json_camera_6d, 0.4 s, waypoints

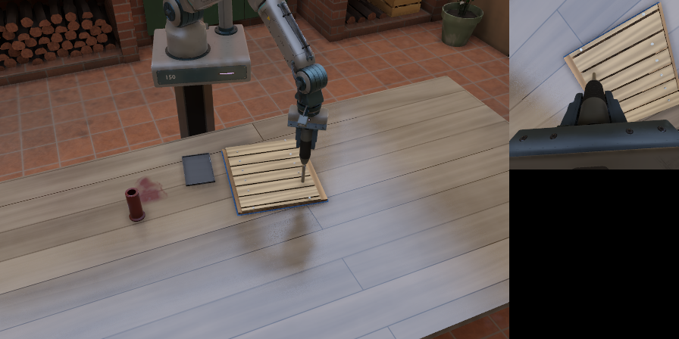R 154 -77 1472, 0 75 67, -98 -12 14, 34. Base. Camera 1097, 0 -75 -66
{"arm": {"position": [0.154, -0.077, 1.472], "rotation": [-0.187, 0.654, -0.733, -0.982, -0.121, 0.142], "gripper": 0.034}, "base": [0.000, 0.000, 0.000]}

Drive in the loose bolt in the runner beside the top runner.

{"arm": {"position": [0.153, -0.072, 1.479], "rotation": [-0.187, 0.654, -0.733, -0.982, -0.122, 0.141], "gripper": 0.024}, "base": [0.000, 0.000, 0.000]}
